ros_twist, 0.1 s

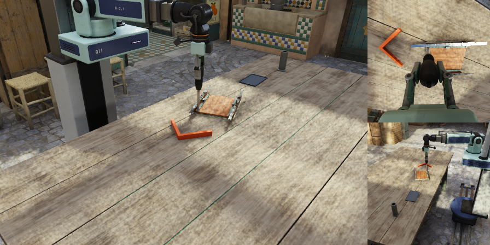R 552 126 181, 0 0 -100, -41 91 0, 37. Base. Camera 1292 -750 610, -60 63 -50, 73 68 0

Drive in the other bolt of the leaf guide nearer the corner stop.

twist: {linear: {x: -0.028, y: 0.067, z: 0.008}, angular: {x: -0.43, y: -0.18, z: 0.01}}
gripper: {position: 0.000}
cmd_vel: {linear: {x: 0.000, y: 0.000}, angular: {z: 0.00}}
